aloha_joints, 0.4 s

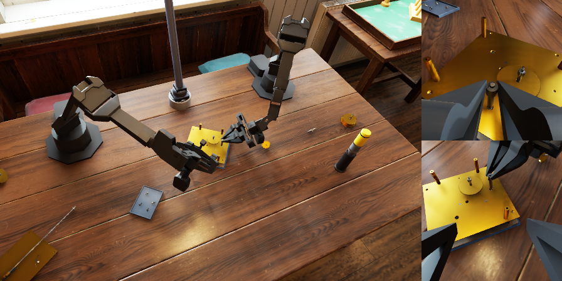R joints 35 34 70 48 80 -100, 391 -56 136, -42 61 -68, 82 57 0, 60. L joints 39 21 115 85 50 -126, 315 65 68, -17 -85 -50, -98 19 1, 9. Camera 937 -359 1001, -54 31 -78, 42 91 7
[0.677, 0.364, 2.011, 1.490, 0.874, -2.206, 0.14, 0.610, 0.586, 1.224, 0.842, 1.402, -1.747, 0.91]

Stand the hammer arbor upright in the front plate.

[0.677, 0.368, 2.011, 1.489, 0.873, -2.206, 0.08, 0.610, 0.585, 1.224, 0.842, 1.402, -1.747, 0.91]
